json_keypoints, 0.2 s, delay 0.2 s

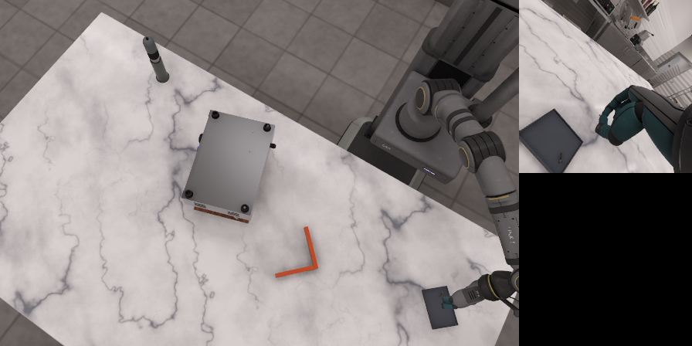R 540 302 888, 7 -5 -100, 75 -65 9, 0, tips 15 34 90, 16 45 91, 5 37 54. Base. Camera 842 -117 2072, -27 -17 -95, -54 84 0
{"arm": {"points": [531.2, 308.7, 1007.4, 532.2, 308.9, 887.0, 547.3, 295.8, 888.8], "thumb": [15.3, 34.3, 90.1], "index": [15.7, 45.0, 91.3], "middle": [5.5, 37.4, 53.8]}, "base": [0.0, 0.0, 0.000]}

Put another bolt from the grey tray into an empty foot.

{"arm": {"points": [532.5, 311.3, 1047.9, 532.7, 310.7, 927.5, 548.0, 297.2, 929.3], "thumb": [15.3, 36.3, 89.1], "index": [16.6, 42.2, 90.0], "middle": [5.5, 36.9, 54.5]}, "base": [0.0, 0.2, 0.000]}
